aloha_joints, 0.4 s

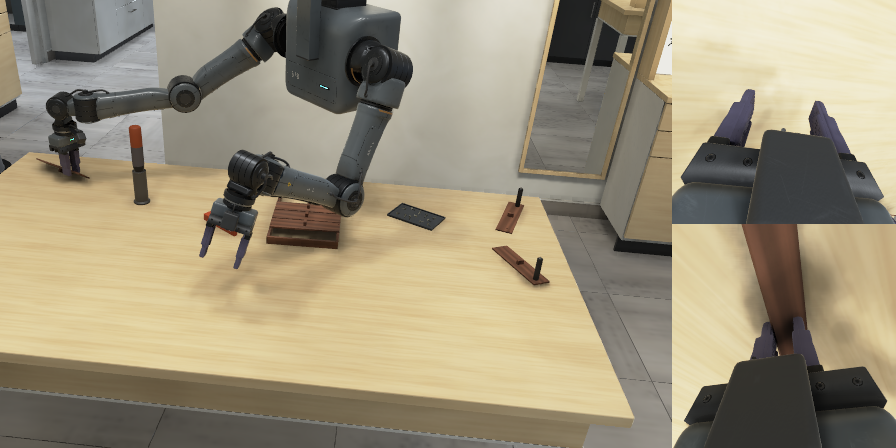R joints 48 18 15 39 20 -90 26, 615 -523 29, 0 0 -100, -94 -35 0, 23. L joints 21 5 3 101 21 -103 21, 579 319 127, 35 0 -94, 66 -71 25, 68. Torso joints 378. Base. Camera 1196 1394 893, -58 -66 -48, -77 64 6
[0.367, 0.080, 0.054, 1.767, 0.371, -1.790, 0.368, 0.72, 0.841, 0.310, 0.266, 0.687, 0.353, -1.571, 0.453, 0.24, 0.378, 0.000, 0.000, 0.000]

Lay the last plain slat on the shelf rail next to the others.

[0.367, 0.080, 0.054, 1.767, 0.371, -1.790, 0.368, 0.72, 0.842, 0.311, 0.264, 0.686, 0.353, -1.572, 0.453, 0.20, 0.378, 0.000, 0.000, 0.000]
